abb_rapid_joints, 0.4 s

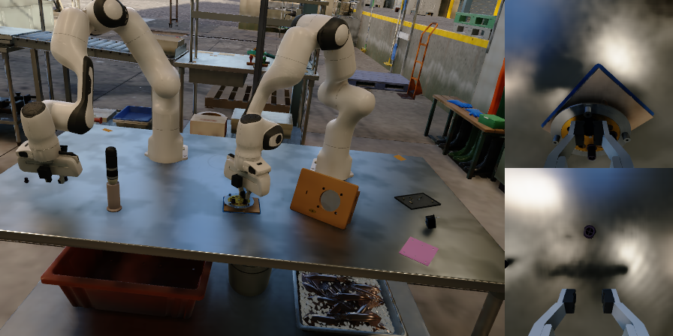R joints -75 33 37 129 -43 44 -4, 442 -651 800, -25 0 -97, 0 100 0, 30. L joints 49 25 -2 138 4 18 0, 396 5 795, -1 0 -100, 69 73 -1, 10. Camera 1668 50 1460, -91 -2 -40, -6 99 9
T_ROB_R: MoveAbsJ [-74.7,32.9,36.8,129.0,-42.9,44.0,-4.3], vmax, fine, tool0;
T_ROB_R: g_MoveTo 30.1;
T_ROB_L: MoveAbsJ [49.4,25.2,-2.3,137.5,4.4,17.6,-0.2], vmax, fine, tool0;
T_ROB_L: g_MoveTo 10.0;

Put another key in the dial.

T_ROB_L: MoveAbsJ [49.7,25.8,-2.6,137.3,5.2,17.2,1.8], vmax, fine, tool0;
T_ROB_L: g_MoveTo 0.3;
